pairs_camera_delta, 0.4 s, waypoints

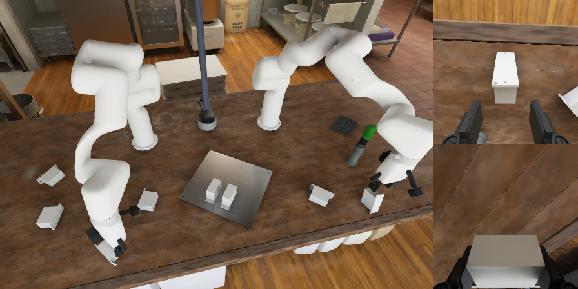R -338 323 791, -11 79 61, 78 44 -44, 66. L 603 144 889, 0 70 72, -97 19 -18, 55. Camera 1624, 0 -70 -71

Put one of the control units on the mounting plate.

R: position x=-5 y=-6 z=+3 rotation rx=+14.0 ry=+8.9 rz=-6.9 grip=-10 | L: position x=+0 y=+0 z=+0 rotation rx=-0.1 ry=+0.5 rz=+0.6
